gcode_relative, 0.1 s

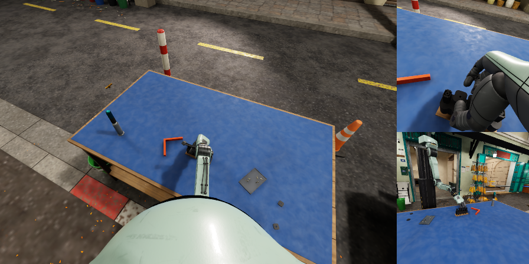R 680 -35 91, 23 38 -90, 85 -53 -1, 21, tips 22 28 128, 23 84 131, 8 52 89, -14 48 79. Base. Camera 104 -7 989, 61 -6 -79, -10 -100 0

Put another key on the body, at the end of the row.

G91 G1 X-2.6 Y-3.8 Z7.2 A0.0 B0.0 C-0.5 S21.8
